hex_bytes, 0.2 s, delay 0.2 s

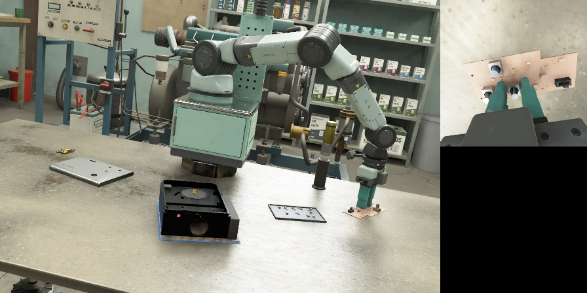R 519 483 1360, 0 100 0, -69 0 -73, 25. Camera 501, 4 26 97, 99 -14 0

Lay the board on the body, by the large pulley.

80A8057E6800800800FFF
